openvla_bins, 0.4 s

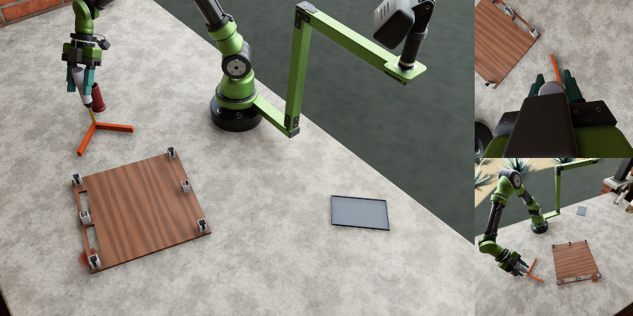R -448 -195 1262, -16 96 24, -96 -21 19, 39. Camera 970, 0 -68 -74

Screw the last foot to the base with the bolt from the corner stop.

130 128 127 128 105 102 79
